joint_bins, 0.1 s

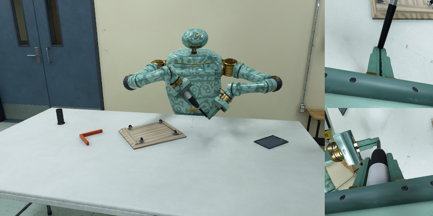R joints 94 31 -68 96 -99 92 20, 511 -18 200, -17 63 -76, 20 -73 -65, 31. L joints 84 52 -80 122 -113 57 -24, 486 78 98, 19 -66 -73, -96 -27 0, 2. Torso joints 202. Base. Camera 1825 -62 578, -95 -9 -30, -9 100 -2

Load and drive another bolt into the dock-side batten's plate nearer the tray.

128 128 128 128 128 128 128 2 128 128 128 128 128 128 128 1 128 128 128 128
